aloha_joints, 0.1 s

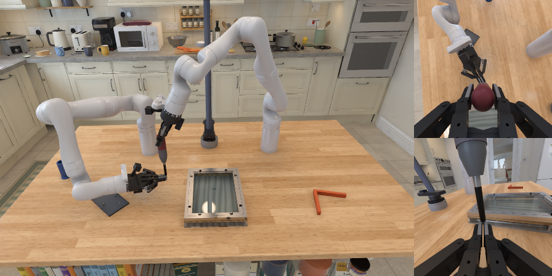R joints -37 74 -21 97 -35 79 151, 384 -219 78, -33 94 -11, 94 31 -12, 2. L joints 52 32 4 75 -26 59 -119, 379 -198 273, -7 -42 -90, -99 16 0, 34. Camera 1246 -21 798, -86 1 -52, 2 100 -2
[0.901, 0.555, 0.071, 1.310, -0.445, 1.031, -2.076, 0.40, -0.644, 1.297, -0.367, 1.691, -0.605, 1.376, 2.628, 0.02]

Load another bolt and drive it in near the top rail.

[0.974, 0.522, 0.133, 1.358, -0.419, 0.965, -2.254, 0.01, -0.713, 1.289, -0.372, 1.789, -0.663, 1.284, 2.688, 0.00]
